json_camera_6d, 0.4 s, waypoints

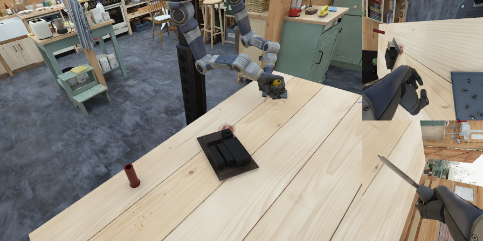R 438 -92 968, 26 93 -28, 96 -23 14, 0, tips 36 65 102, 20 37 73, 5 34 71, -9 29 66, -21 29 66. L 524 -180 1281, 55 80 26, 82 -58 5, 3, tips 18 -34 106, 18 -61 108, 6 -43 74, -10 -40 66, -21 -39 60. Base. Camera 1562, -12 -77 -62
{"right": {"position": [0.438, -0.092, 0.968], "rotation": [-0.066, 0.302, 0.951, 0.963, -0.229, 0.140], "gripper": 0.000, "thumb": [0.036, 0.065, 0.102], "index": [0.020, 0.037, 0.073], "middle": [0.005, 0.034, 0.071], "ring": [-0.009, 0.029, 0.066], "little": [-0.021, 0.029, 0.066]}, "left": {"position": [0.524, -0.180, 1.281], "rotation": [-0.189, -0.182, 0.965, 0.816, -0.576, 0.051], "gripper": 0.003, "thumb": [0.018, -0.034, 0.106], "index": [0.018, -0.061, 0.108], "middle": [0.006, -0.043, 0.074], "ring": [-0.010, -0.040, 0.066], "little": [-0.021, -0.039, 0.060]}, "base": [0.000, 0.000, 0.000]}

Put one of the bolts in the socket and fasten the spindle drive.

{"right": {"position": [0.368, -0.051, 0.927], "rotation": [-0.033, 0.397, 0.917, 0.995, -0.070, 0.066], "gripper": 0.000, "thumb": [0.034, 0.070, 0.099], "index": [0.021, 0.042, 0.052], "middle": [0.005, 0.043, 0.058], "ring": [-0.012, 0.043, 0.057], "little": [-0.022, 0.038, 0.045]}, "left": {"position": [0.558, -0.199, 1.330], "rotation": [-0.247, -0.412, 0.877, 0.915, -0.397, 0.071], "gripper": 0.004, "thumb": [0.018, -0.034, 0.106], "index": [0.018, -0.060, 0.108], "middle": [0.006, -0.043, 0.073], "ring": [-0.010, -0.040, 0.066], "little": [-0.021, -0.039, 0.060]}, "base": [0.000, 0.000, 0.000]}
